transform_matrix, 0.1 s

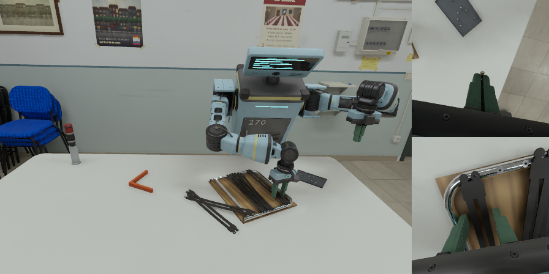R 492 -23 28, 1 -8 -100, 40 -91 8, 40. L 438 299 275, 0 0 -100, 0 100 0, 2. Base. Camera 1355 -376 654, -92 3 -38, 2 100 2
right matrix: 0.917 0.400 0.009 0.492 0.399 -0.914 -0.079 -0.023 -0.023 0.076 -0.997 0.028; gripper: 0.040
left matrix: -1.000 0.000 -0.002 0.438 0.000 1.000 -0.001 0.299 0.002 -0.001 -1.000 0.275; gripper: 0.002
base: 0.000 0.000 0.000

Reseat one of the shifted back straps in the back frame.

right matrix: 0.916 0.401 0.008 0.492 0.400 -0.913 -0.080 -0.023 -0.025 0.076 -0.997 0.028; gripper: 0.042
left matrix: -1.000 0.000 -0.002 0.439 0.000 1.000 -0.001 0.300 0.002 -0.001 -1.000 0.275; gripper: 0.000
